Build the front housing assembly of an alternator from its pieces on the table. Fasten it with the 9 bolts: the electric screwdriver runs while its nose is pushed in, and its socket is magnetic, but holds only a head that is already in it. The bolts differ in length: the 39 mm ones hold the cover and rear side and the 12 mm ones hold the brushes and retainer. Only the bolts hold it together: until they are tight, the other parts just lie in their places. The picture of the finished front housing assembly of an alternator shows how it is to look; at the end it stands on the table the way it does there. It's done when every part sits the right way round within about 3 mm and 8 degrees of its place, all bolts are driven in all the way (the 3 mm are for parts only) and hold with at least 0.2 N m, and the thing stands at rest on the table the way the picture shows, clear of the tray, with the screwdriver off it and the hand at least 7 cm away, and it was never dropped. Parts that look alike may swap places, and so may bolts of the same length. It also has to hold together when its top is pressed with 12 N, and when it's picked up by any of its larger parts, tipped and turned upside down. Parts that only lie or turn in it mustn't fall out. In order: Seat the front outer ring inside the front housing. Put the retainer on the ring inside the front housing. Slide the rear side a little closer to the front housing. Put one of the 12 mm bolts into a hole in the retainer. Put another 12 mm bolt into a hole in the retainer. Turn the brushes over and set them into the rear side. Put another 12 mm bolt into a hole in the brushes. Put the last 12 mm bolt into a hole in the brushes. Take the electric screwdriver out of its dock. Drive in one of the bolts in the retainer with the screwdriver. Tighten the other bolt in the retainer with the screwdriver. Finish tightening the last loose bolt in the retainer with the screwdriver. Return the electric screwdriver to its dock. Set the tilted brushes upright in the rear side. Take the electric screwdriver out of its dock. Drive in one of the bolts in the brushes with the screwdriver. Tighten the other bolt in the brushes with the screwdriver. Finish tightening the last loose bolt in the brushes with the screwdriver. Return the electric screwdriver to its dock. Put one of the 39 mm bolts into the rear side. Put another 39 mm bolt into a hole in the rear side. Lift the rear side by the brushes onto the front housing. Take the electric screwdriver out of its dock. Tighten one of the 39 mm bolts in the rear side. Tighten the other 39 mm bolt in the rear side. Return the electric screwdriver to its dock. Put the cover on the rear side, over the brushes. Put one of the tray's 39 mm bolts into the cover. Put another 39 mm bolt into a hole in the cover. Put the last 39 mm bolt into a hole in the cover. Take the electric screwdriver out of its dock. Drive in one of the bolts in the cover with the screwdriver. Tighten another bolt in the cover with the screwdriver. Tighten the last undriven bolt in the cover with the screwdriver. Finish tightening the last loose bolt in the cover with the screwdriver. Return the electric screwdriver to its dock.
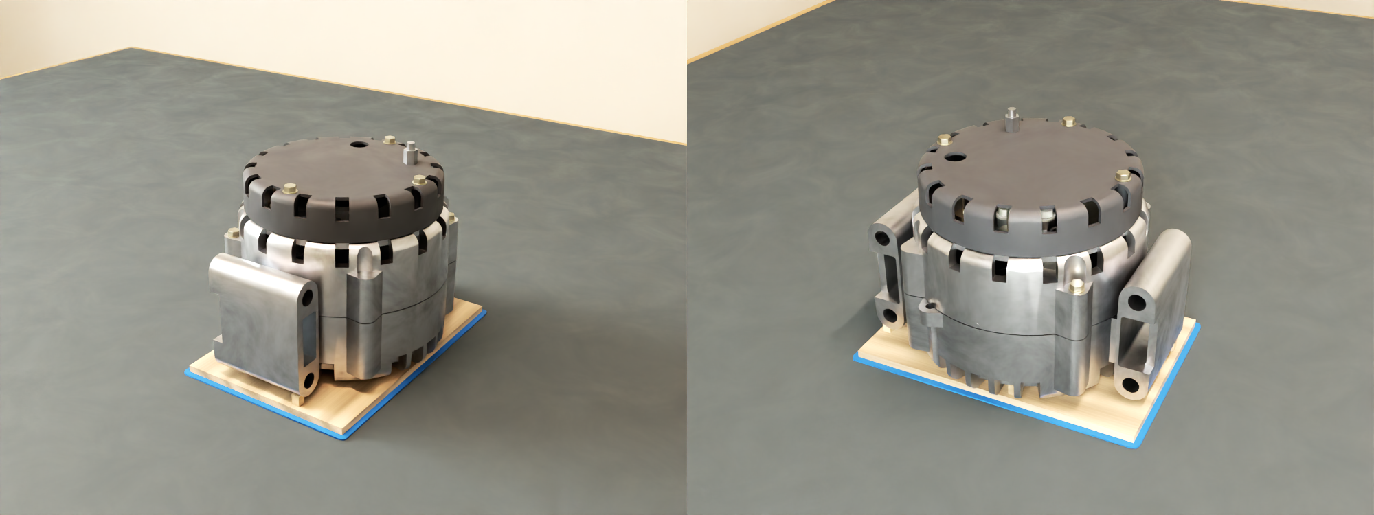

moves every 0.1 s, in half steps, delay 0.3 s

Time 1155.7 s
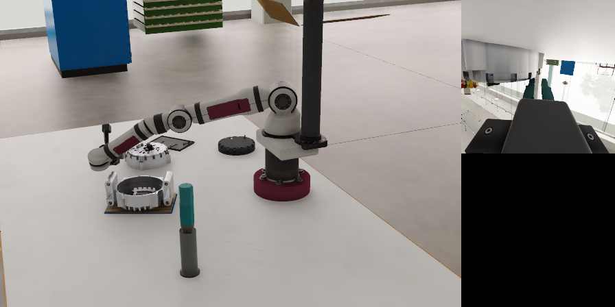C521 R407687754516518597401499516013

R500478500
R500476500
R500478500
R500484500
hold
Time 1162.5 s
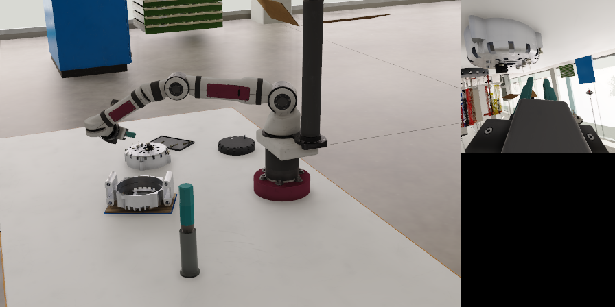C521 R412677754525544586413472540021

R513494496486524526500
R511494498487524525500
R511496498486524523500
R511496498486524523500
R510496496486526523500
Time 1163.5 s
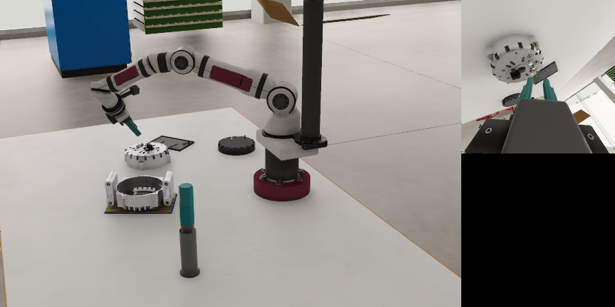C521 R418675752528576558459455579021

R510500496488530519500
R510502496488530519500
R510502496486530518500
R509504498488530516500
R509502498488530516500
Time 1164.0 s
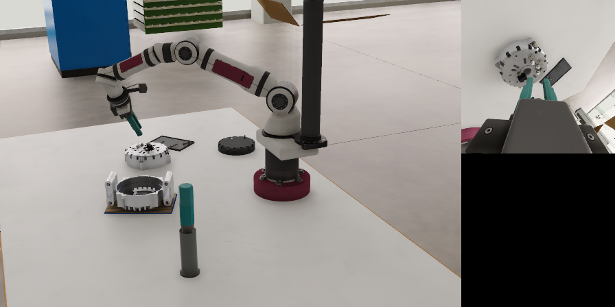C521 R420675750526587542491459591021

R509502495488530516500
R507502493488532514500
R507502496488532514500
R509504495488532514500
R509502495487532512500
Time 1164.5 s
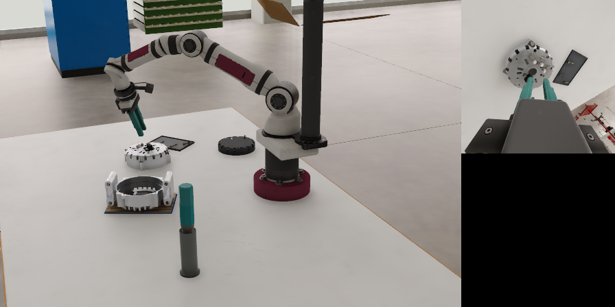C521 R423676749521594525523470592021

R507502496488532511500
R507504496488534511500
R507506496487534509500
R507506496487534509500
R507504496488532508500
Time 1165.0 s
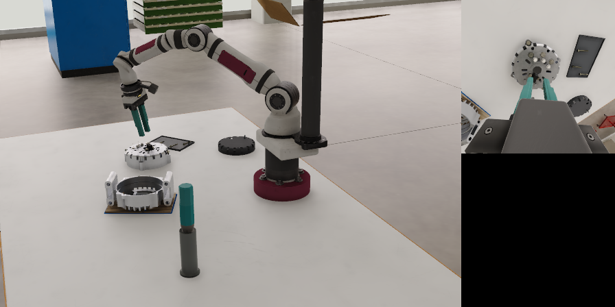C521 R425676748515598509554484583021

R506504497490528507500
R504504496491522505500
R503504497493516504500
R504502499496510501500
hold
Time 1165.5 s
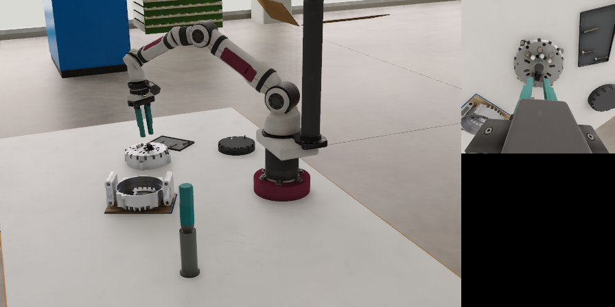C521 R426678747508600495576497564021

R500500500
hold
hold
hold
hold
hold
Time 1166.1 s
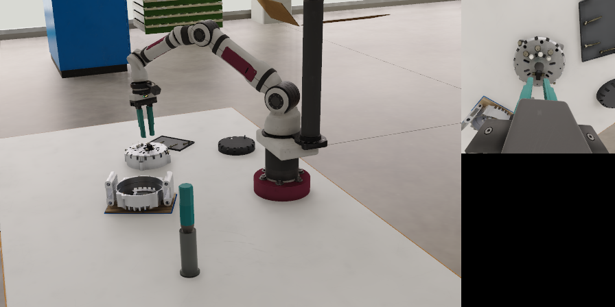C521 R427678746506599492580500560021

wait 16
R501512499
R503526497
R503532497
R503530497499500501500
R503524497
R504522499
R503516500
hold
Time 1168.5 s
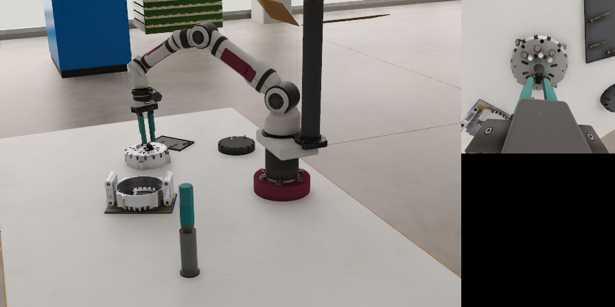C521 R427685746506599491580500560021

R500500500
R500500500500500500485
hold
hold
hold
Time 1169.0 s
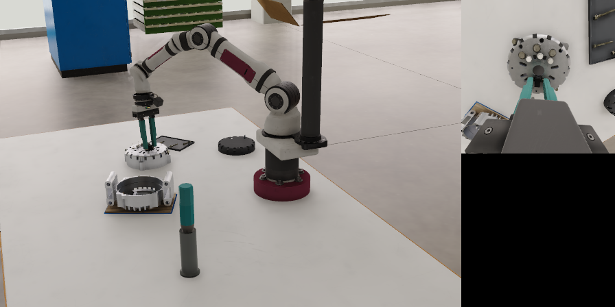C521 R428688746506599491580500560021

R500496500
R500484500
R500472500
R500468500
R500474500
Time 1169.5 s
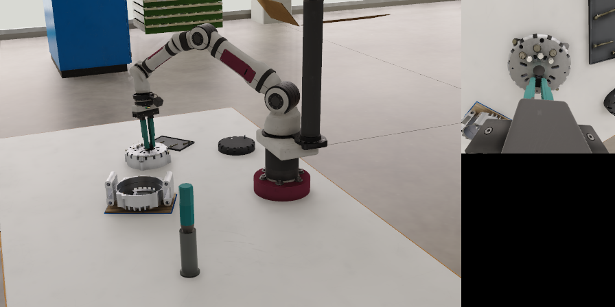C521 R428687746506599491580500560011

hold
R500494500
hold
hold
hold
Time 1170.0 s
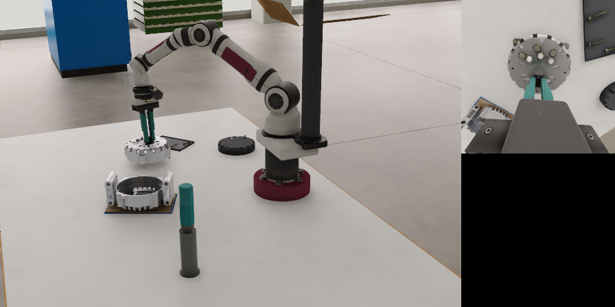C521 R428682746506599491580500560011

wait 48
R499494496500496500500
R502490487500490500500
R502486479501484501500
R506482473501480501500
R507482469500478500500
R506482468500476500500
R506482468499476499500
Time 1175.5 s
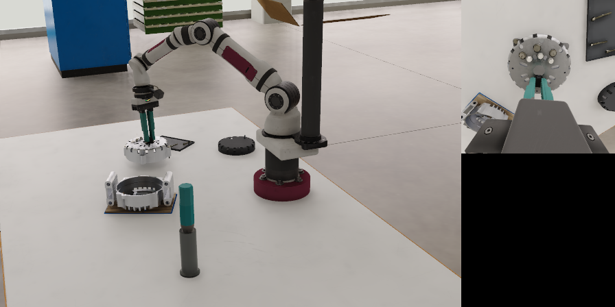C521 R428680742506599492574500567011

R506482471499476499500
R503482470500476500500
R504484472501476501500
R506484471500476500500
R507484472499476499500
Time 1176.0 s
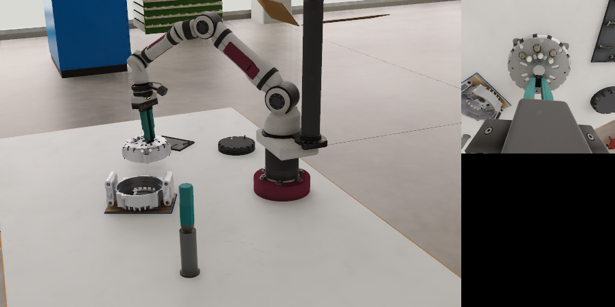C521 R430676734509599493557501582011

R504482472500476500500
R503482470500476500500
R503484470500476500500
R504486472500476500500
R506486473500476500500
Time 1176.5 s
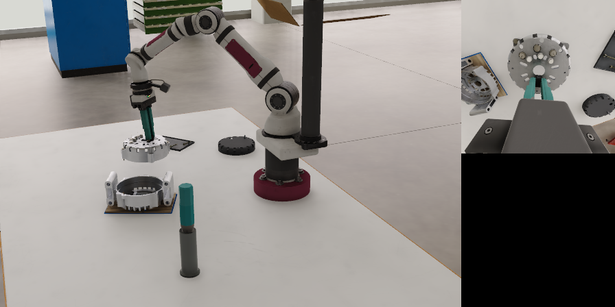C521 R432672726510599496537500593011

R506484473500476500500
R506486473500476500500
R507484475499476501500
R507486475499476501500
R506486473500476500500
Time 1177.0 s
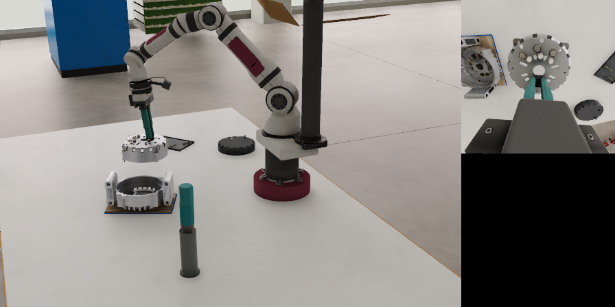C521 R433668717510599499511500599011

R505486476500476500500
R504486478500476500500
R504486478500476500500
R503488476500476500500
R500488476500476500500
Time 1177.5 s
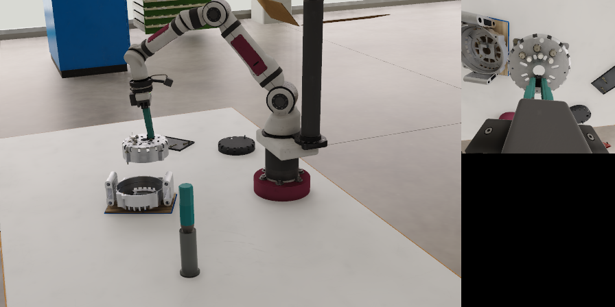C521 R435665711510599501490500600011

R500490476500476500500
R501490475499476501500
R501488477499476501500
R500488479500476500500
R500490479500476500500
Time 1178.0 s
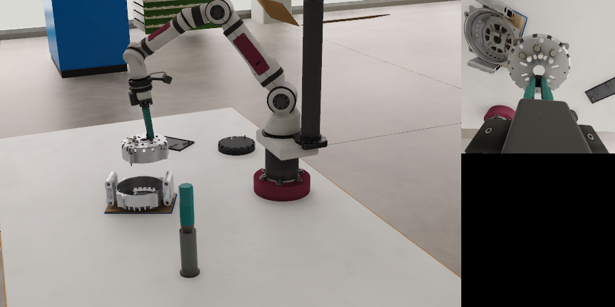C521 R435663704510599503467500594011

R500492479500476500500
R498492480500476500500
R497492479497476500500
R495492477499476501500
R495492477500476500500
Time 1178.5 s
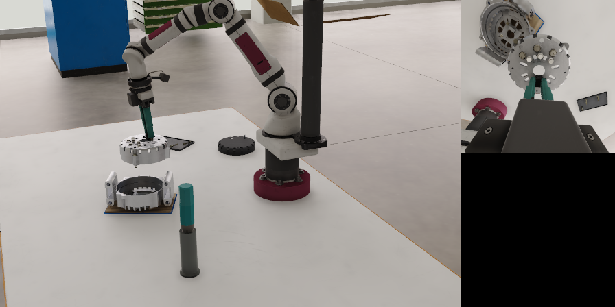C521 R435661699509599506446500584011

R498492477500476500500
R497492479499476501500
R495492477499476501500
R495492477500476500500
R497492476500476500500
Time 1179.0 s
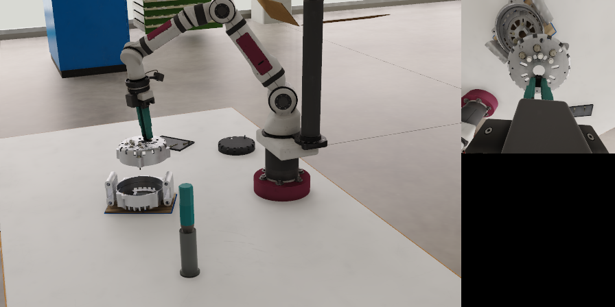C521 R434660692508599507428501569011

R495492477500476500500
R495494477500476500500
R495494477499476501500
R495492477497476500500
R495492477499476499500
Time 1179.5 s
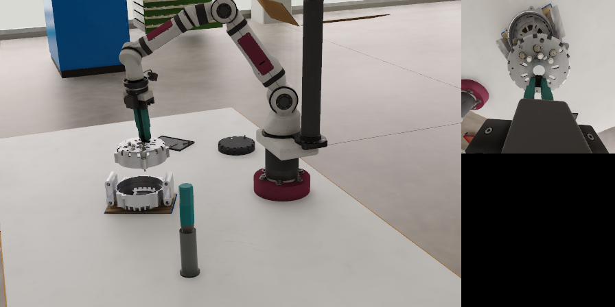C521 R433658686506599509413501550011

R495494477500476500500
R494496476499476501500
R493496477499476501500
R494498476500476500500
R494498476500476500500
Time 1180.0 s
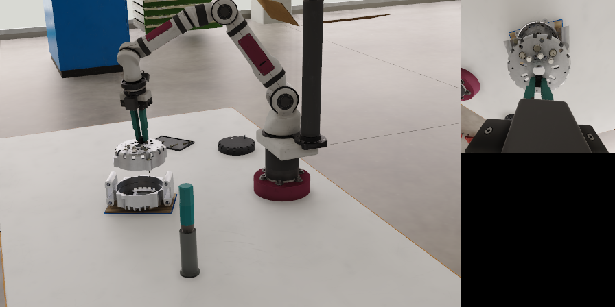C521 R432657680504599510404501529011

R495506480500480500500
R496518484499486501500
R498524489499492501500
R500522494499496499500
R500516497
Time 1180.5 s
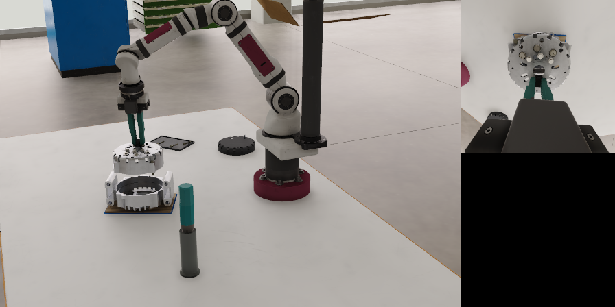C521 R430659674502599511400501508011

hold
R500498500
hold
hold
hold
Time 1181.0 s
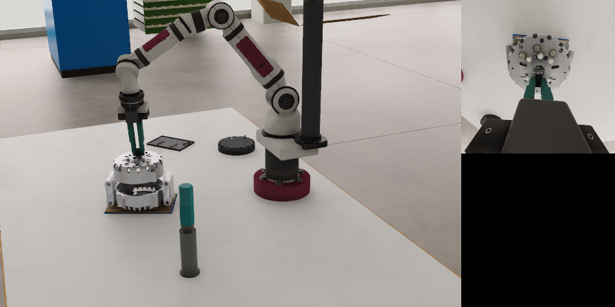C521 R430664673502599510400501505011

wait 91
R500498500
R500500500501500501500
R501504501503500500500
R500506500
R500506500
R499506501
R499508501
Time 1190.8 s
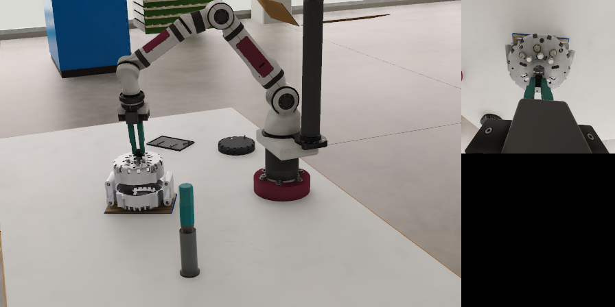C521 R430665673502599512400501505011

R500508500
R500508500
R500508500
R500506500
R500506500
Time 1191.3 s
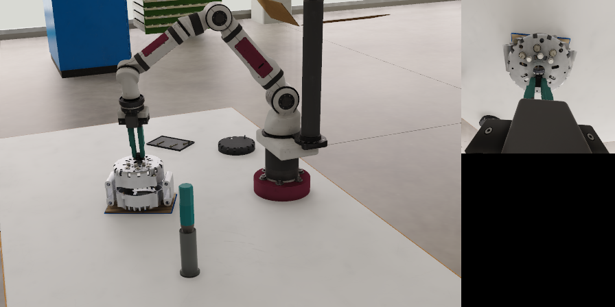C521 R430668673502599512400501505011

R499506499
R499508499
R500508500
R500506500
R500506500
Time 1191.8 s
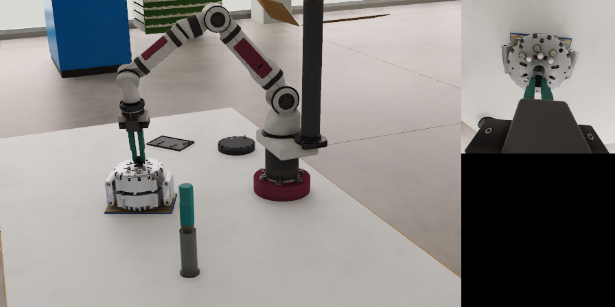C521 R430670673502599512400502505011

R500508500
R500508500
R500508500
R500500500500500500500
hold
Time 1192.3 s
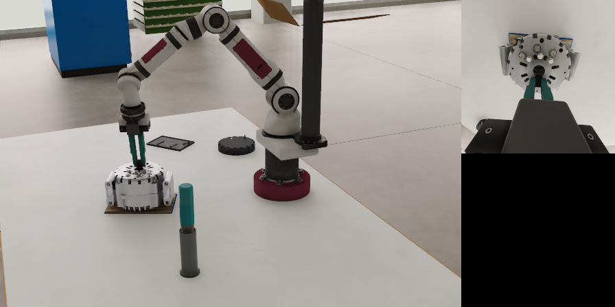C521 R430673673501599511400501505011

hold
hold
hold
hold
hold
hold
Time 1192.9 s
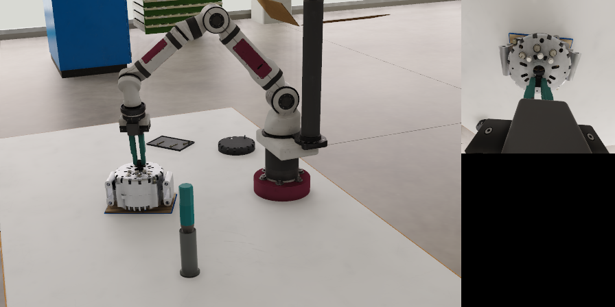C521 R430673673501599511400501505011

hold
hold
hold
hold
hold
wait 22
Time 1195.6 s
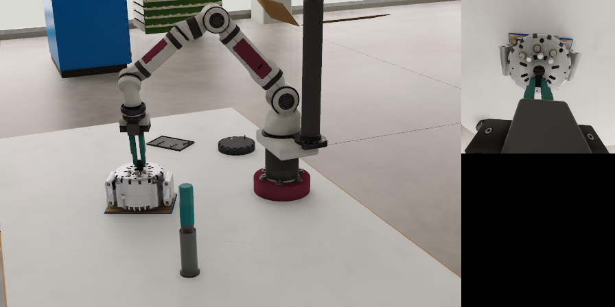C521 R430673673501599511400501505011

hold
hold
hold
hold
hold
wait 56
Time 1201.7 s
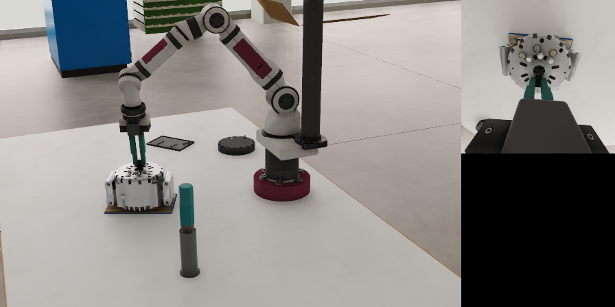C521 R430673673501599511400501505011

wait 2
R499498499
hold
R500496500500500500515
R500496500500500500510
hold
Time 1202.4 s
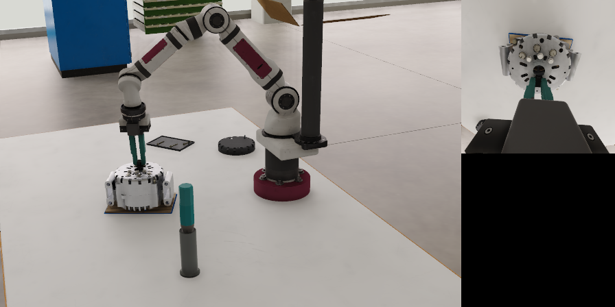C521 R430673673502599512400501505011

hold
R500498500
R499488499
R500476497
R499466496
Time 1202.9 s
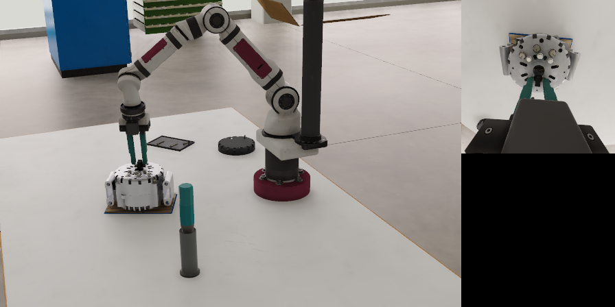C521 R430672673502599512400501505021

R497464497
R500472497
R500480497
R499488499
hold
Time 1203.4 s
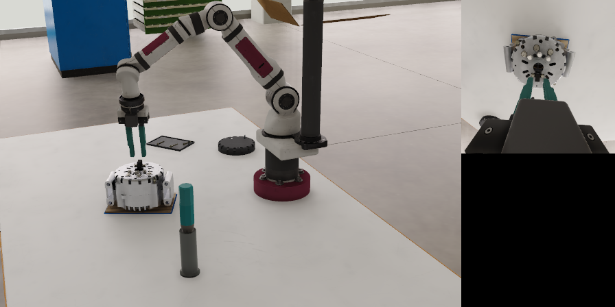C521 R430664672501599512400501505021

hold
hold
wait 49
R503500497500500500535
R509496481499498501500
R517492460496496501500
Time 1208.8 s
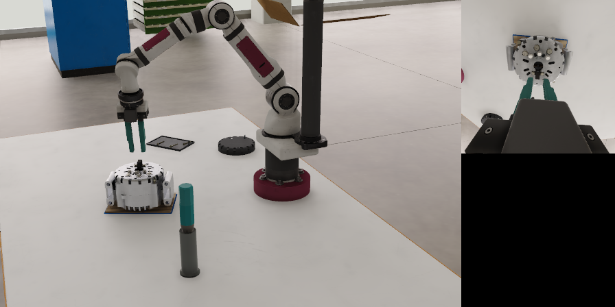C521 R430662672502599512400501505021

R527488440494494500500
R535484425493494498500
R537484413492492500500
R537482407490492501500
R538482406489492499500
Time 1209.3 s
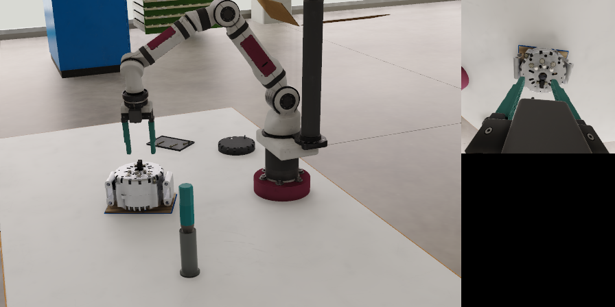C521 R435660660501600508400501501056

R540480407490492498500
R540480404490492498500
R540482404489492497500
R537482404489490497500
R534482404489492499500
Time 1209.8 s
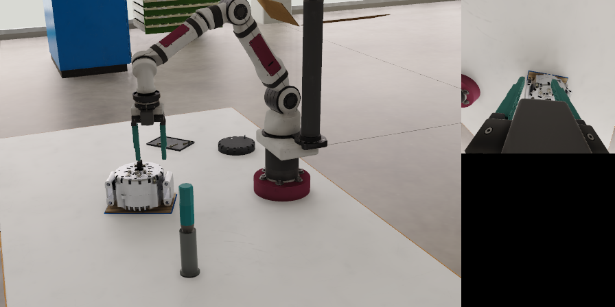C521 R447654632500600500400500493056

R536482405489492499500
R538482406490492498500
R538484406490492498500
R540484407490494498500
R543484407490494498500
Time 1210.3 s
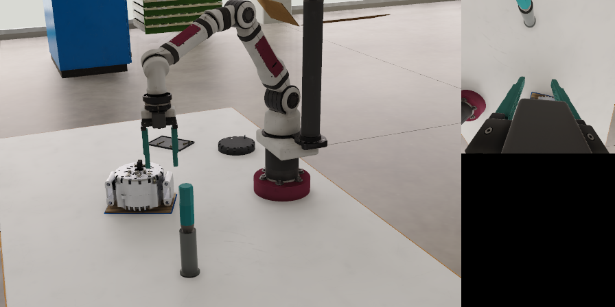C521 R456650609501600493401500485056

R544484409492494497500
R541486417493494498500
R536490427492494500500
R528494445
R519498461496498498500
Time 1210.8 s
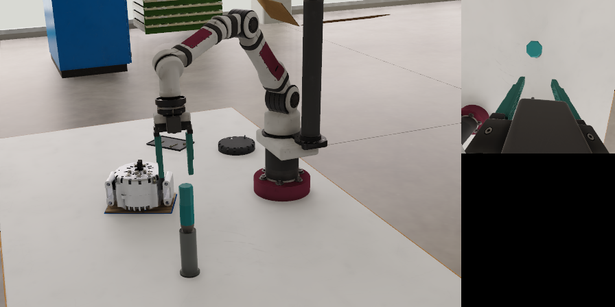C521 R468646583503599487402500479056

R510500478
hold
R500500500497500500500
hold
hold
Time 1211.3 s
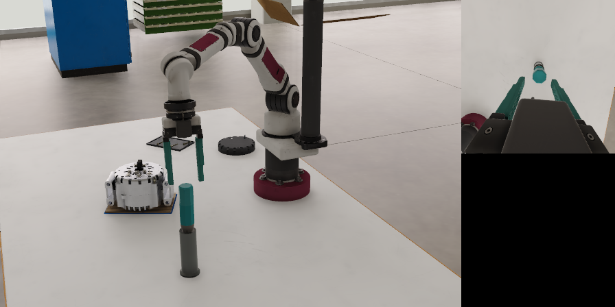C521 R471645575504599485403500478056

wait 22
R499502499
R499522496
R497544494500498500500
R498562491500496500500
R498570491500496500500
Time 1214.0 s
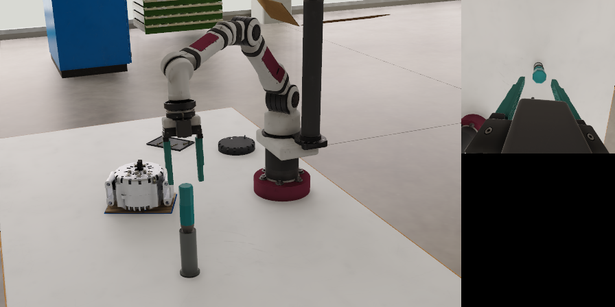C521 R471646575504599484403500478056

R499562493
R500550494
R503538494
R503530494
R500516497
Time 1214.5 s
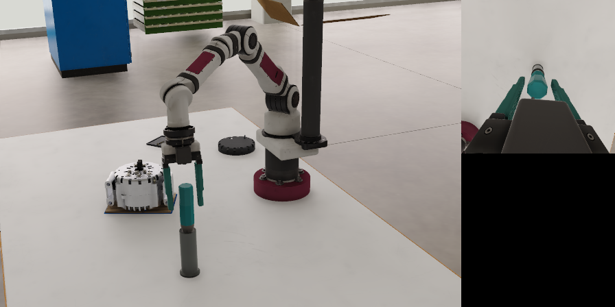C521 R470663573504599485403500475056

hold
R500500500
R500500500500498500460
R500500500500498500460
R500500500500500500460
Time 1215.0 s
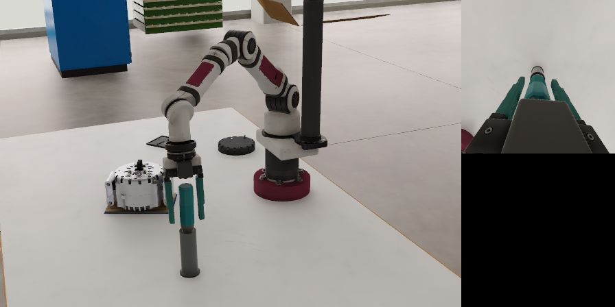C521 R471668572504599485403500475056

R501500499500500500460
hold
hold
R499498499
R500486500
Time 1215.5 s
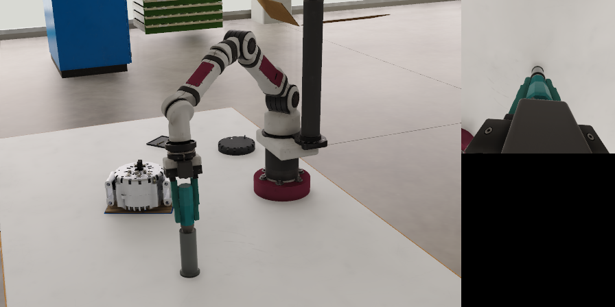C521 R471668572504599485403500475031

R500470500
R500454500
R499438499
R499424499
R499414501
R500416500
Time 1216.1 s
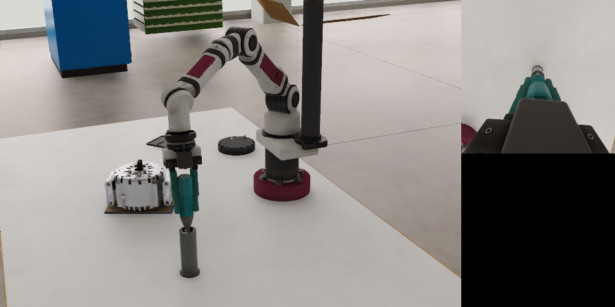C521 R471656572504599485403500474031

R501426499
R501444499
R499462499
R499480499
hold
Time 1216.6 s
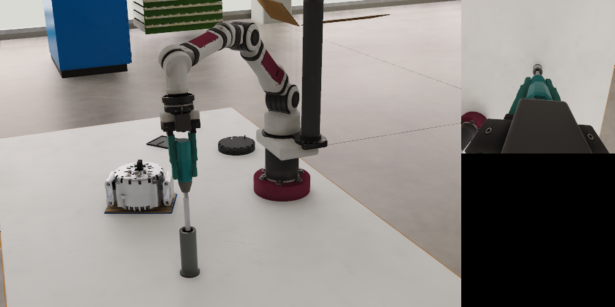C521 R471637572504599485403500474031

R500498500
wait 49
R498498504500502500500
R484498518500508500500
R467496535500516500500
R453498556500524500500
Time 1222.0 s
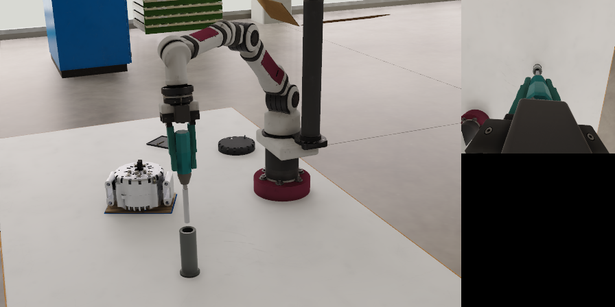C521 R471636573504599485403500475031

R446498571500530500500
R442496579500534500500
R444494584501536499500
R448496588503536500500
R453498591503536500500
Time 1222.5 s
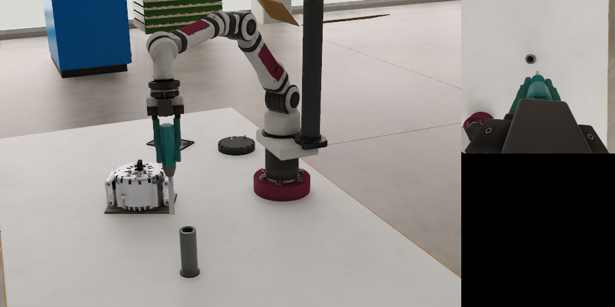C521 R458636588501598483400500498031

R457498593503538500500
R463498596503538500500
R469498596501536501500
R474498596501536501500
R480496594503536500500
